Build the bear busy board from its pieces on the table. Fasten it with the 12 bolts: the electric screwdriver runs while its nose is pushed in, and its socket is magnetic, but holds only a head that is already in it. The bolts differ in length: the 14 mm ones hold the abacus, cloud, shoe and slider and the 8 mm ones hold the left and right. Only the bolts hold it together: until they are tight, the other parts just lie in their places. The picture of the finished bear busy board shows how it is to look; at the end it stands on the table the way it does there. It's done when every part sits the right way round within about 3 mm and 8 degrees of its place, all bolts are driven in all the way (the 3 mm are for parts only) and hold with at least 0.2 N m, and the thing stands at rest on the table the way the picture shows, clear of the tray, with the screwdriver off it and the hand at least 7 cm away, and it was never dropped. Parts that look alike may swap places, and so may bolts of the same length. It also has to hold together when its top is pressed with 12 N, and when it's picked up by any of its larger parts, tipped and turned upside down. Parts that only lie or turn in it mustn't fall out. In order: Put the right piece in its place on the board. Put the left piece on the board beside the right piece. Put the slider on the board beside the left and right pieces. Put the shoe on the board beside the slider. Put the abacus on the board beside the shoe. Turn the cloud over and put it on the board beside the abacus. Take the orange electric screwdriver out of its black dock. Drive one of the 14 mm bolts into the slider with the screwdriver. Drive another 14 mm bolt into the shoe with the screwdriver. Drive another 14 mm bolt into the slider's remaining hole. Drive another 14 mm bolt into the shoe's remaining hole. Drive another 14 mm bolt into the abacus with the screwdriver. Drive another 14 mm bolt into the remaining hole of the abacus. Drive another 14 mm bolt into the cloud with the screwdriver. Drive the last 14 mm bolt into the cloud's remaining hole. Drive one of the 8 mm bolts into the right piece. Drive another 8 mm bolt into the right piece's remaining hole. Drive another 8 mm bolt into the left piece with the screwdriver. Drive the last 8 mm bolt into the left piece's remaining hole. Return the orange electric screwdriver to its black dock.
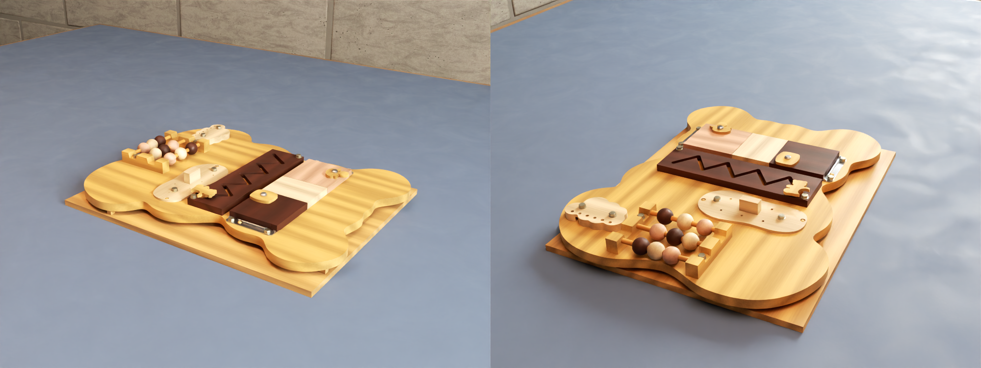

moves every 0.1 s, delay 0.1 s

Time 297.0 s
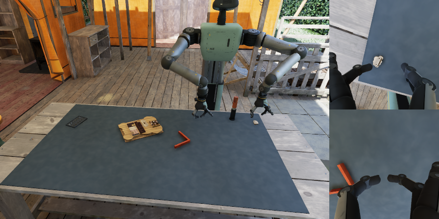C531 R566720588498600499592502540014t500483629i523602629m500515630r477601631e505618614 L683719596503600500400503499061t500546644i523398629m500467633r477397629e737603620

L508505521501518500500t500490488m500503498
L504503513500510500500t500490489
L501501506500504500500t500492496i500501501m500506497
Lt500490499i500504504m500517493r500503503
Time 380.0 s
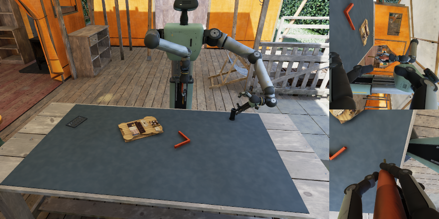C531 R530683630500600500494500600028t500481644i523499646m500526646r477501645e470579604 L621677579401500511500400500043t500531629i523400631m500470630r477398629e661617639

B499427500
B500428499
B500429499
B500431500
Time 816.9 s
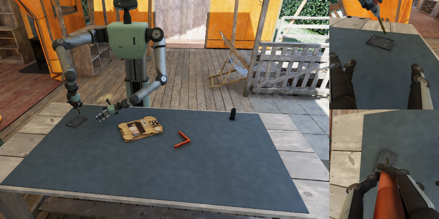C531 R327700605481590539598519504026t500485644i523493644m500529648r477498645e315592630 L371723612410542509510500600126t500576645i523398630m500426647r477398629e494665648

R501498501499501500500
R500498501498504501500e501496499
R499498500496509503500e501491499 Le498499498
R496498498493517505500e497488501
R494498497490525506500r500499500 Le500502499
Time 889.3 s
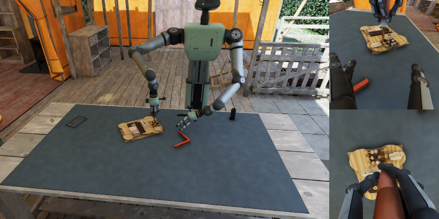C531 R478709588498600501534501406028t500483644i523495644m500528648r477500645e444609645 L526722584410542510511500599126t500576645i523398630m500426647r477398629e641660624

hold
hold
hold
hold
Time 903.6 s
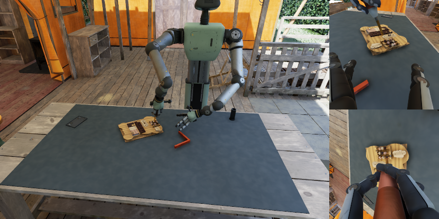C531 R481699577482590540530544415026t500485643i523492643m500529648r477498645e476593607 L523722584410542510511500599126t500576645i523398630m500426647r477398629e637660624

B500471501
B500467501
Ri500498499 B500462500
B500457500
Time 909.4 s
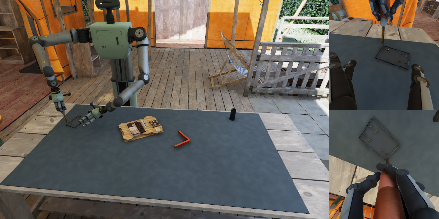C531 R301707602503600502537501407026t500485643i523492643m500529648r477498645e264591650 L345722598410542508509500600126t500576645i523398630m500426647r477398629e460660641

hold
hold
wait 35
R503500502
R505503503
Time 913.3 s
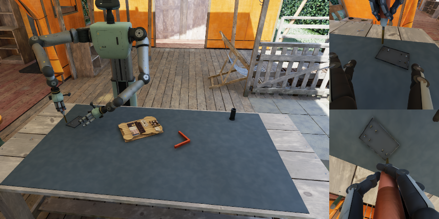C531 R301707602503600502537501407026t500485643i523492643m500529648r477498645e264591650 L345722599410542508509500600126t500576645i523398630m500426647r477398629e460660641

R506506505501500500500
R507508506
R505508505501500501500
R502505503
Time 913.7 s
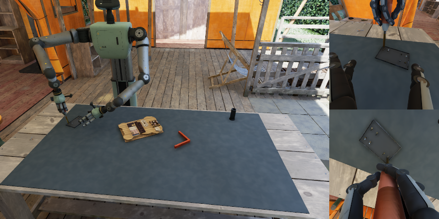C531 R303711604503600504537502407026t500485643i523492643m500529648r477498645e265594648 L345722599410542508509500600126t500576645i523398630m500426647r477398629e460660641

R501502502
R501501501
hold
R501498501
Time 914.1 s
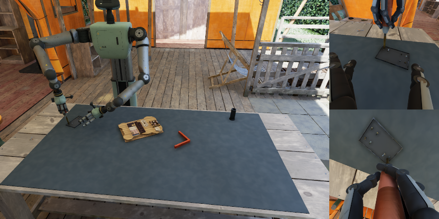C531 R303713604502600504537503407026t500485643i523492643m500529648r477498645e266594648 L345722599410542508509500600126t500576645i523398630m500426647r477398629e460660641

Ri500498499
hold
hold
hold
R501498501
hold
hold
R501499501
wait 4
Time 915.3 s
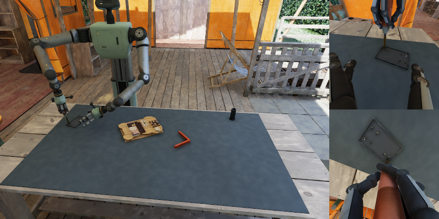C531 R303713604502600504537503407026t500485643i523492643m500529648r477498645e266595648 L345722599410542508509500600126t500576645i523398630m500426647r477398629e460660641

hold
R503498501499502500500
R506498500499505500500
R509498498500510500500
R513499496500514500500
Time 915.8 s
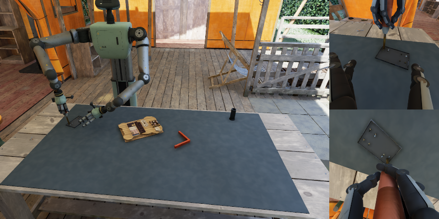C531 R305713603503600503529502404026t500485643i523492643m500529648r477498645e266595647 L345722599410542508509500600126t500576645i523398630m500426647r477398629e460660641

R516499495500517500500e508503490
R517499495500520500500t500526486
R516499495500520500500
R515499495500518500500
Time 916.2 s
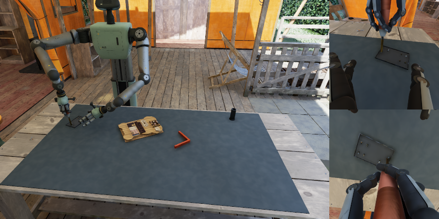C531 R311713601504600503501502400026t500486643i523492643m500529648r477498645e269597644 L345722599410542508509500600126t500576645i523398630m500426647r477398629e460660641

R514499494500513500500
R513499493
R508499493499498500500
R502499494499494500500
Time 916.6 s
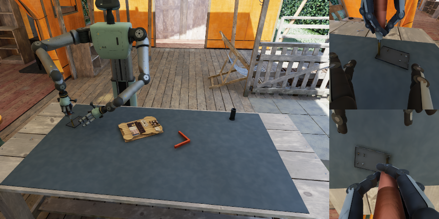C531 R316713597504600502491503400026t500485643i523492643m500529648r477498645e272598641 L345722599410542508509500600126t500576645i523398630m500426647r477398629e460660641

R498499495499493500500r500498499
R497499497499495500500i500498499
R499499499499497500500
hold
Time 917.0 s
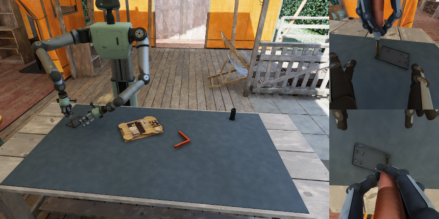C531 R315713596504600503499503400026t500485643i523492643m500529648r477498645e273598640 L345722599410542508509500600126t500576645i523398630m500426647r477398629e460660641

hold
hold
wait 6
R500499499499503501500
R501498499498506501500
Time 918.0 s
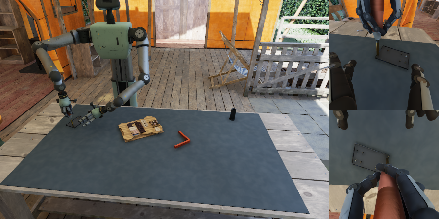C531 R315713596504600503497503400026t500485643i523492643m500529648r477498645e273598640 L345722599410542508509500600126t500576645i523398630m500426647r477398629e460660641

R501498499498511501500e500499500
R501497499498514501500t500526485
R501494500498513501500
R500492501498511501500
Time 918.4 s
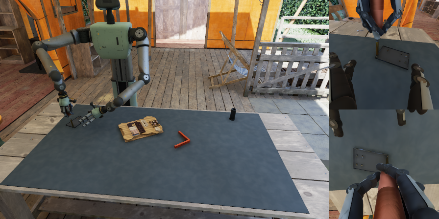C531 R315712596504600502480503402026t500486643i523492643m500529648r477498645e272598640 L345722599410542508509500600126t500576645i523398630m500426647r477398629e460660641

R499490502498507500500
R497489504499503500500
R496491505
R497493504
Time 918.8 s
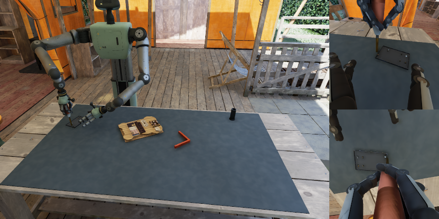C531 R314709597504600500473501404026t500486643i523492643m500529648r477498645e270597643 L345722599410542508509500600126t500576645i523398630m500426647r477398629e460660641

R499495503
hold
hold
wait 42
R500497502499500500500 L503498501
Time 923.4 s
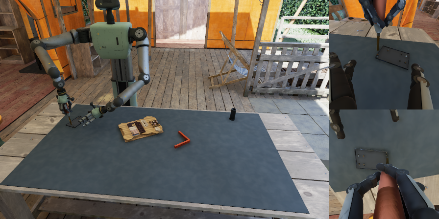C531 R313708597504600501473502404026t500486643i523492643m500529648r477498645e269596644 L345722599410542508509500600126t500576645i523398630m500426647r477398629e460660641

R497496504497498497500 L509497501
R493496508494495493500 L519494501
R488496514490492489500 L530490500
R484498518486489485500 L539487499
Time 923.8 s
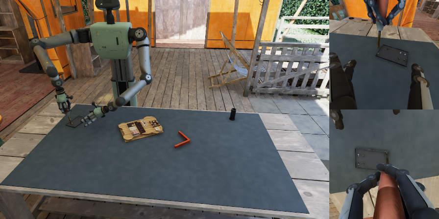C531 R310707600514599493480495402026t500486643i523492643m500529648r477498645e261596655 L352720598410542508508500600126t500576645i523398630m500426647r477398629e467660643

R481501520482487483500 L545485497
R480504520480486482500 L548483497
R478509521478486482500 L551482497e537486504
R478514520476487483500 L550482498
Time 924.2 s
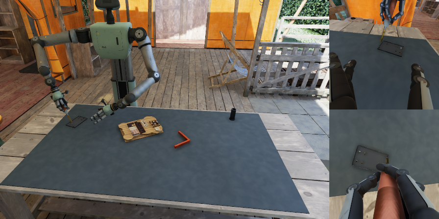C531 R302710608542586471496470405026t500486643i523492643m500529648r477498645e250597682 L373713597410543507508501600126t500576645i523398630m500426647r477398629e484656646

R477520520474488484500 L549483498
R478523518474490485500 L545485499
R480524517478492488500 L540486499
R484524514481493491500 L534488499
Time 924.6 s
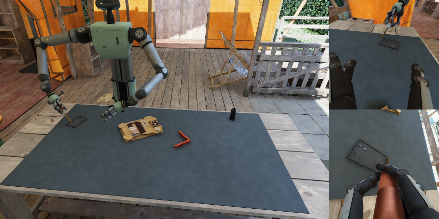C531 R293719615564560453500439421026t500486643i523492643m500529647r477498645e251605687 L393706595410542507508500600126t500576645i523398630m500426647r477398629e498650649

R487524512483495492500 L535488499
R490525512485496493500t500525486 L541486499
R495521511489497495500 L546484500
R499514508494499497500 L548484502
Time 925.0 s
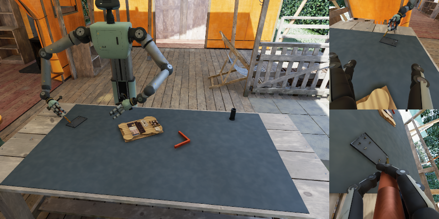C531 R288729619573542447498423436026t500486643i523492643m500529647r477498645e259626685 L410701594410543507508500600126t500576645i523398630m500426647r477398629e508643653

R501507503 L547485502
R502502501499500500500 L547485501e522477505
L548484500
R500499500 L549484500
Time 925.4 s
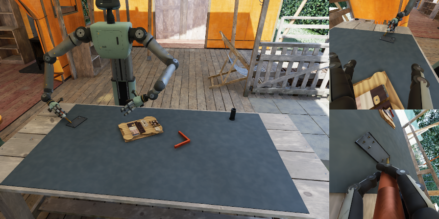C531 R289731620574540446497422438026t500486643i523492643m500529647r477498645e261631685 L431694594410542507508500600126t500576645i523398630m500426647r477398629e519633656

L550484500
L551483500
L550483499
L548484499
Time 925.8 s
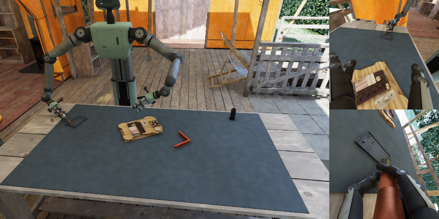C531 R289731620574540446497422438026t500486643i523492643m500529647r477498645e261631685 L453687594410542507508500600126t500576645i523398630m500426647r477398629e525623658

L546485499e506476491
L545485498e505471487
L543486498e502472483
L540487500e499476482
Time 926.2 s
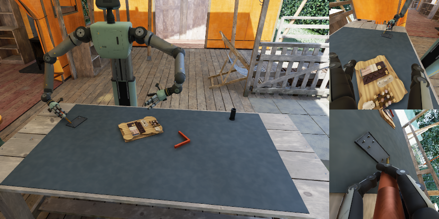C531 R289731620574540446497422438026t500486643i523492643m500529647r477498645e261631685 L473681592410542507508500600126t500576645i523398630m500426647r477398629e528612653

L535487501e497478481
L526490501e496482484
Re500501496 L516494502
L506497503
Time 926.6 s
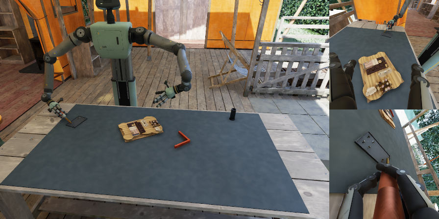C531 R289731620574540446497422438026t500486643i523492643m500529647r477498645e261631685 L486676592410542507508501600126t500576645i523398630m500426647r477398629e527604648

L500499502
hold
hold
hold
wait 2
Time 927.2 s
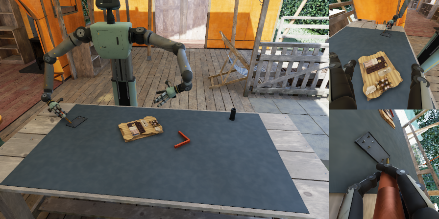C531 R289731620574540446497422438026t500486643i523492643m500529647r477498645e261632684 L486676592410542508509500600126t500576645i523398630m500426647r477398629e527604647

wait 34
R501499499
R504499497
R506500494501500501500
R508501491r500499500
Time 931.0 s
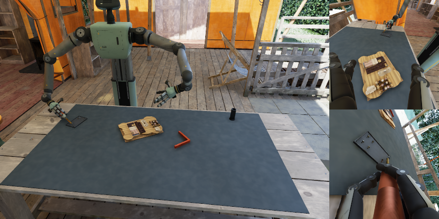C531 R290732618574541446497422437026t500486643i523492643m500529647r477498645e261631683 L486676592410542508508500600126t500576645i523398630m500426647r477398629e527604647

R507502491
R507503494
R504503496r500498499 L500499502
R503503497
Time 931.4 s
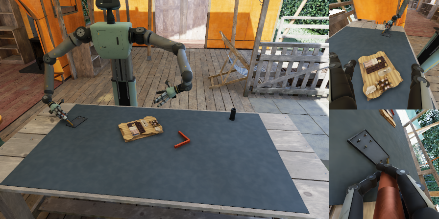C531 R293733615573541446497422437026t500486643i523492643m500529647r477498645e263632681 L486676592410542508509500600126t500576645i523398630m500426647r477398629e527604647

R502503498
R502502497
R502501497m500468488r500499500
R502500497
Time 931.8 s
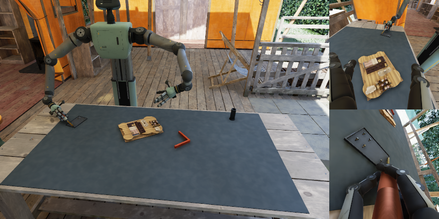C531 R294735613574541446497422437026t500486643i523492643m500529647r477498645e264634680 L486676592410542508508500600126t500576645i523398630m500426647r477398629e527604647

R502499497
R502499498r500498499
R502499500
Ri500499500
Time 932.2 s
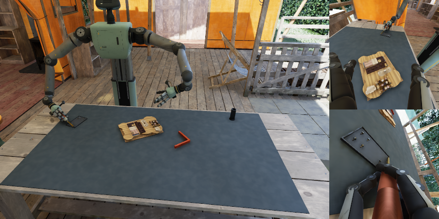C531 R295735612574541446497422437026t500486643i523491643m500529647r477498645e264634680 L486676592410542508509500600126t500576645i523398630m500426647r477398629e527604647

hold
hold
Ri500499499
hold
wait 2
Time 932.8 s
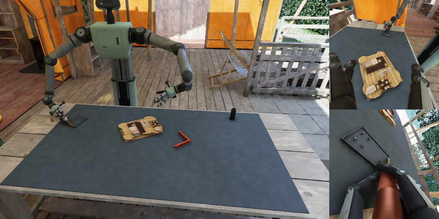C531 R295735612574541446497422437026t500486643i523491643m500529647r477498645e264634680 L486676592410542508509500600126t500576645i523398630m500426647r477398629e527604647

R501500500
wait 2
R501500500502501500500
R502500501507503496500
R502500502512506491500
